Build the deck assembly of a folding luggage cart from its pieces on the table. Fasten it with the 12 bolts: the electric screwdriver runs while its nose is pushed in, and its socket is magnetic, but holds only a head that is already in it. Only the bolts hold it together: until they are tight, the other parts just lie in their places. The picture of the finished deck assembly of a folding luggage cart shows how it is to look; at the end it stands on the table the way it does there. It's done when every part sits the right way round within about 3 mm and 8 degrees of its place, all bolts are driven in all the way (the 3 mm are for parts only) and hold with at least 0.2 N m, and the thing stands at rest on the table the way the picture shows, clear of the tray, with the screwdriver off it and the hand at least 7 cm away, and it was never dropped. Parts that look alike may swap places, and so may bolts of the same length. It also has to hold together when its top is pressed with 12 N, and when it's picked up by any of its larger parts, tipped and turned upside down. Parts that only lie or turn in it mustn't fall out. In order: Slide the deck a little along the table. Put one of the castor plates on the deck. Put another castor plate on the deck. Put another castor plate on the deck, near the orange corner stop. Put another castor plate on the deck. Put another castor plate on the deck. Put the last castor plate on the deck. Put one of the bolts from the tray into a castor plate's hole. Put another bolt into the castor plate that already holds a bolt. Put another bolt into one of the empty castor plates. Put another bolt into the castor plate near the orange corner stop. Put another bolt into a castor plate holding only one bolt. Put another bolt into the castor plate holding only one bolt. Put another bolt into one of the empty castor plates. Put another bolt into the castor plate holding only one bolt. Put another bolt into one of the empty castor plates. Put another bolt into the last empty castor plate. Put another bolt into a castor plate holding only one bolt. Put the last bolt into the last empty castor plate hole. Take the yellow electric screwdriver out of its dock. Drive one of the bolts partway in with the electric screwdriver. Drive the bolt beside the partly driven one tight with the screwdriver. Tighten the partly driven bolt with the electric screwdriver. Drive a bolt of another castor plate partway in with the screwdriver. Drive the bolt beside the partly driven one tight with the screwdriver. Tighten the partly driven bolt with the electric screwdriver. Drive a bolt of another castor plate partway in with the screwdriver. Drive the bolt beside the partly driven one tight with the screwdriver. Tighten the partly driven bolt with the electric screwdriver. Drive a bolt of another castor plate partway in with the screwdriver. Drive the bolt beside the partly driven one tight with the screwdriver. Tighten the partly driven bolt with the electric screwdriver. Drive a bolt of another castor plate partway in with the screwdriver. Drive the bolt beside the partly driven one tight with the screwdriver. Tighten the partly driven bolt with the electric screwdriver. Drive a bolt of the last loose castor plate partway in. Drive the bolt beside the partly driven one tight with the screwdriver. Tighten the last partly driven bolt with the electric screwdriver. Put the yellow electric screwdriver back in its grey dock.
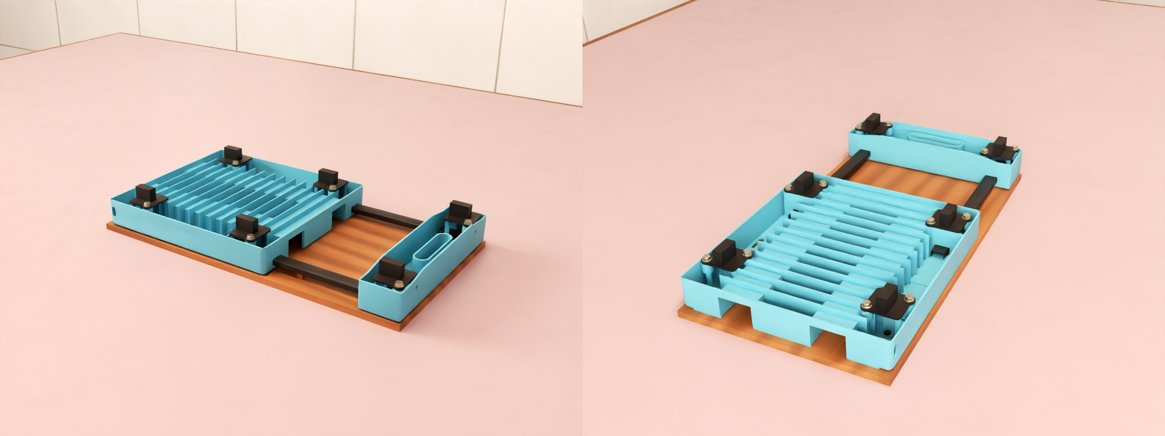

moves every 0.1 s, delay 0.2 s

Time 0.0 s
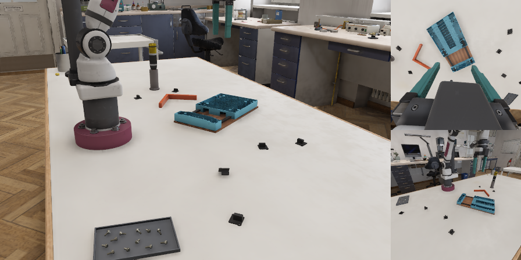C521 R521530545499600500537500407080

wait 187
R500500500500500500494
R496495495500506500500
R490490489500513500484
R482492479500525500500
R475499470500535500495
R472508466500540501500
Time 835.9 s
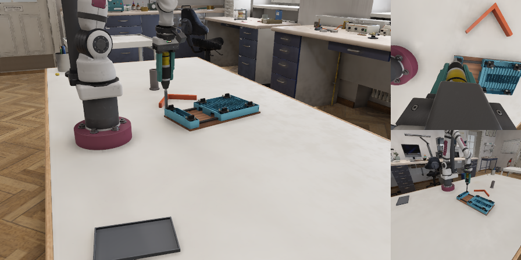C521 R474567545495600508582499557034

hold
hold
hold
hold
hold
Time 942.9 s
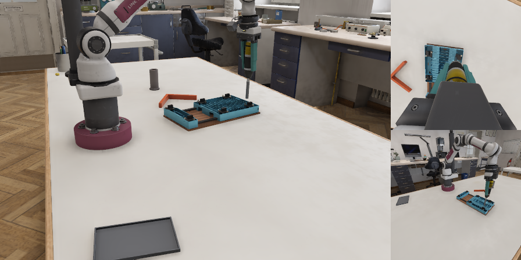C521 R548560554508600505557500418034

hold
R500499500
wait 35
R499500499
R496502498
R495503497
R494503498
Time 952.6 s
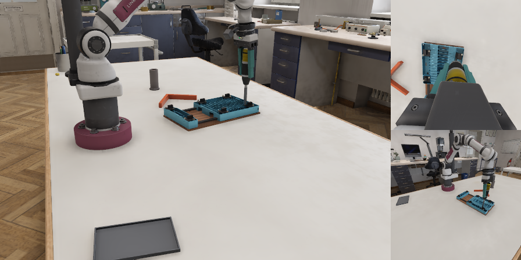C521 R545566553509599505557499418034

hold
hold
hold
hold
hold
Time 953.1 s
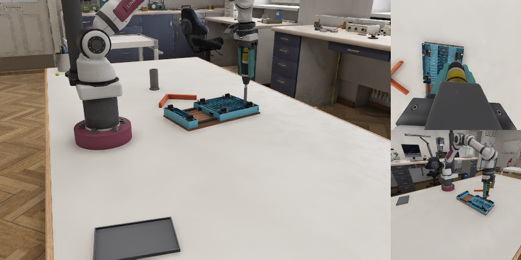C521 R546566553509600505557499418034

hold
hold
hold
hold
hold
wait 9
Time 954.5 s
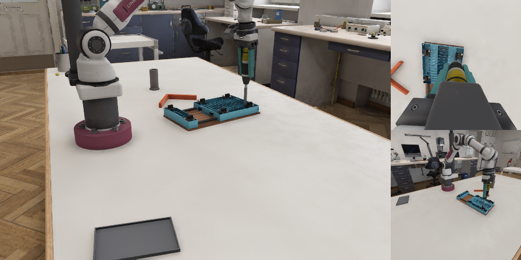C521 R546566553509600505557499418034

hold
hold
hold
hold
hold
hold
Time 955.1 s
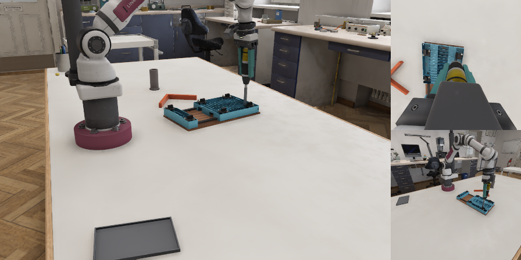C521 R546566553509600505557499418034

hold
hold
hold
hold
hold
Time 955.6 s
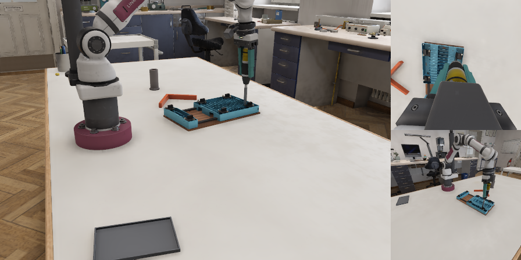C521 R546566553509600505557499418034

hold
hold
hold
hold
hold
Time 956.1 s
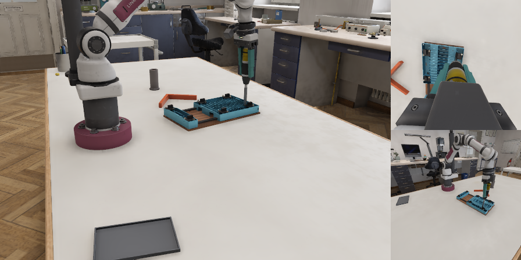C521 R546566553509600505557499418034

hold
hold
R499500501499500500500
R497501504496500498500
R495501507494500496500
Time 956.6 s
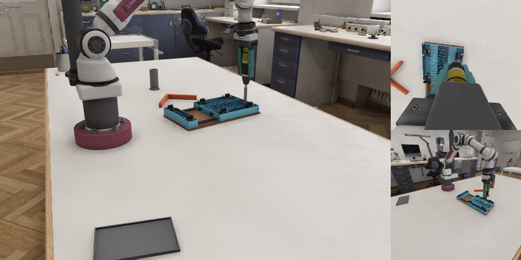C521 R546566553509600505557499418034

R494502508493500495500
R494502508493500496500
R495502508493500496500
R495502508494500497500
R495503508495500497500
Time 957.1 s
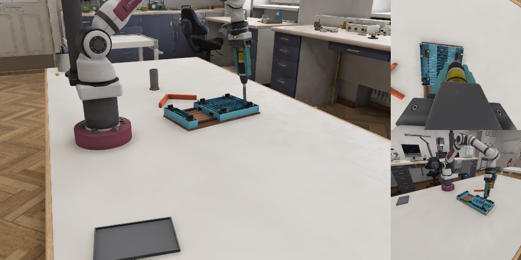C521 R543566556516598493556485419034

R495503508495500497500
R495503507495500497500
R495503507496500498500
R495503506497500498500
R495503506497500498500
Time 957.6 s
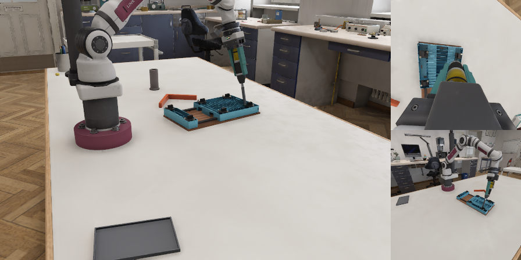C521 R541566559525595480554469422034

R496503507496500498500
R496503507496500498500
R496503506497500498500
R496503506498500498500
R497503506498500499500
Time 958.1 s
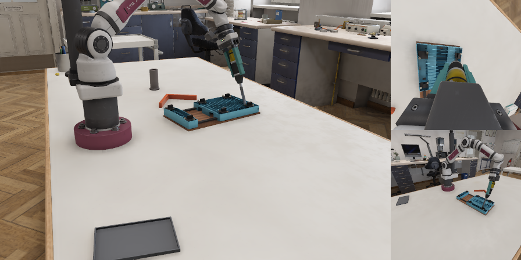C521 R539568562531590469551457426034

R497503505498499499500
R499501502
R500499499
R501496498
R502493497502500501500
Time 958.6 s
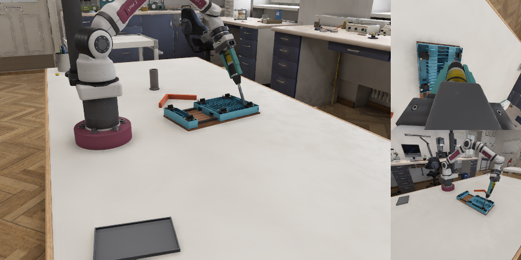C521 R538569564535586464550450429034

R503488496504501503500
R505486494507500505500
R509486490510500507500
R514489487512500508500
R519491485514500509500
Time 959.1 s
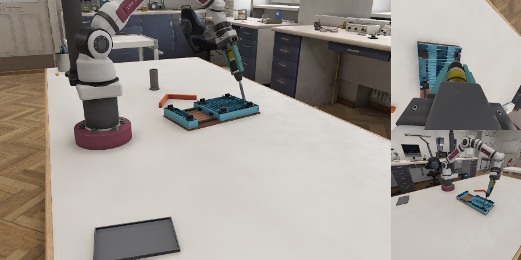C521 R539565563531590470552457426033

R522493484515500510500
R524495484515500509500
R523498486513500508500
R518499489510500506500
R493500504496500497500
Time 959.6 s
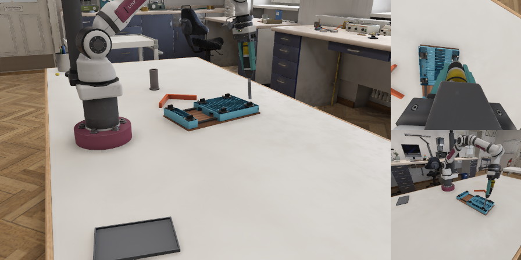C521 R549561555515599494556487418034

hold
R492499505
hold
hold
R500498500
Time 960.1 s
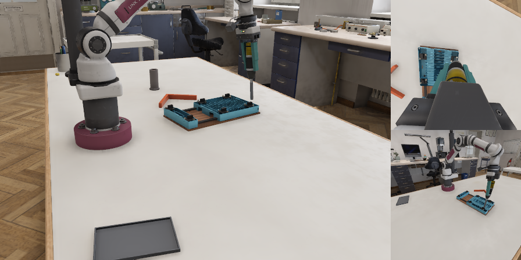C521 R550561555514599496556488418034

hold
hold
R502498499501500501500
R507498495504500503500
R511498493506500504500
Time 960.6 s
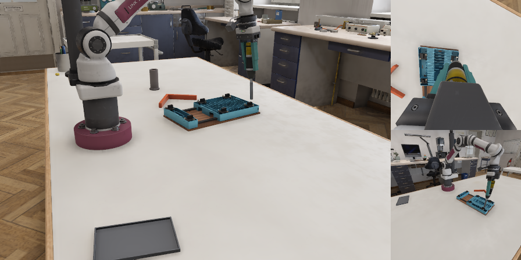C521 R550561555514599496557488418034

R511499493507500504500
R508498495505500502500
R504499497
hold
R500499500
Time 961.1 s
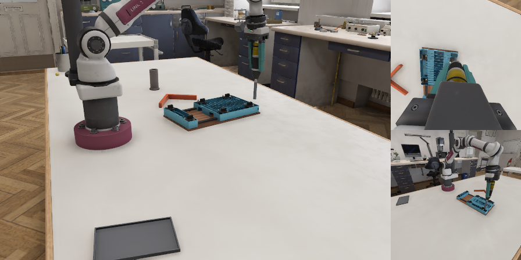C521 R554560552508600505557499418034

hold
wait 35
R499500500
R498502499
R497503497
R497504497
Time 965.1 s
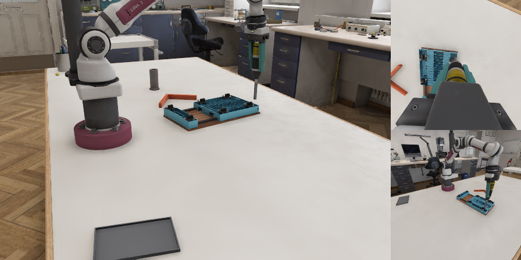C521 R554560552509600505557499418034

R497505498
R498505499
R500505500
R500504500
R500504500
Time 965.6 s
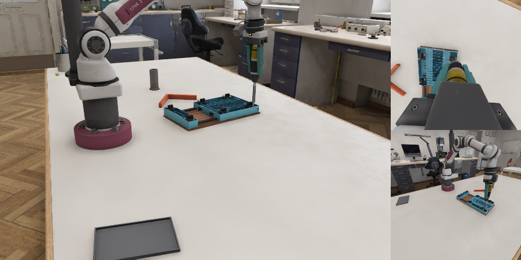C521 R553563551509600505557499418034

R499503500
hold
R498502499
R497502498
R496503498
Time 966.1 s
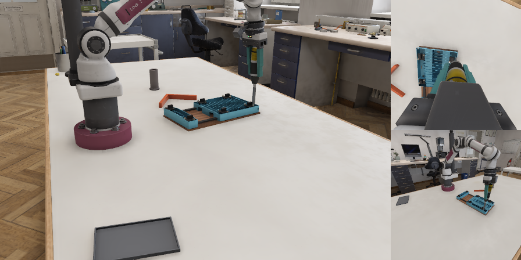C521 R553565551509599505557499418034

R496503498500500500500
R495503497501500499500
R494504496502500497500
R491504495504500495500
R490503494505500493500
